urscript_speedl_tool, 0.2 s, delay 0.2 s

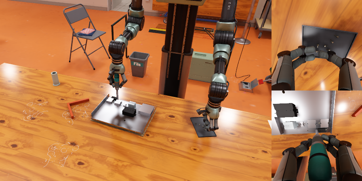R -96 700 1066, -2 100 1, -93 -2 37, 19, tips 0 -18 145, 12 19 146, -12 16 146. L 389 800 828, 1 100 0, -17 0 99, 7, tips 0 13 129, 12 -11 130, -12 -11 131. Base. Camera 827, 1 57 82, 100 -2 0

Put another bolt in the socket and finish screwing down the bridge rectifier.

speedl(in_tool([-0.003, -0.002, 0.013, 0.00, 0.00, 0.00]), a=5) # right
rq_move(247) # right
set_thumb([0.000, 0.000, 0.000]) # right
set_index([0.000, 0.003, 0.006]) # right
set_middle([0.000, 0.000, 0.000]) # right
speedl(in_tool([0.000, 0.000, 0.000, 0.00, 0.00, 0.00]), a=5) # left
rq_move(241) # left
set_thumb([0.000, 0.000, 0.000]) # left
set_index([0.000, 0.000, 0.000]) # left
set_middle([0.000, 0.000, 0.000]) # left
set_base([0.000, 0.000, 0.00])
